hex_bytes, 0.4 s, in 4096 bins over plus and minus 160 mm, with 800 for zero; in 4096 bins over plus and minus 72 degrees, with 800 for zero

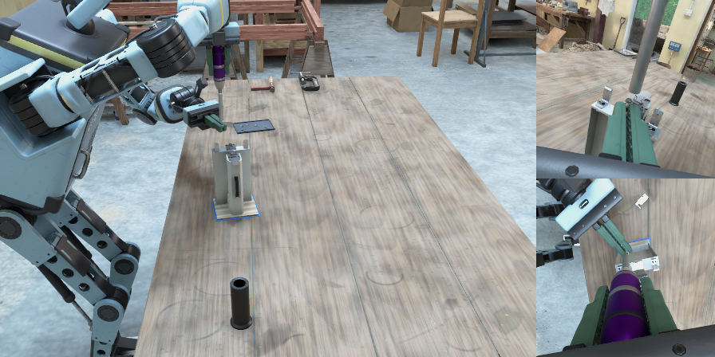R -137 439 1385, -1 100 0, 98 1 21, 32. L -142 609 1392, 60 11 -79, -79 0 -61, 2. Base. Camera 831, -1 49 87, 100 1 0

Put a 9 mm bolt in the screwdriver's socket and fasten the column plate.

80981E863800800800FF5800800800800800800F48800800800
